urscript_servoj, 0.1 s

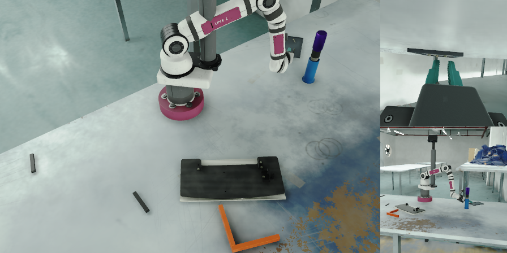R joints -113 65 104 97 73 -10, -364 374 28, -91 15 -38, -16 -99 0, 15. Camera 812 264 857, -63 -18 -76, -21 98 -6
servoj([-1.9713, 1.1358, 1.8106, 1.6890, 1.2762, -0.1676])
rq_move(207)

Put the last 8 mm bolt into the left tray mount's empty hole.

servoj([-1.9764, 1.1416, 1.8094, 1.6959, 1.2779, -0.1731])
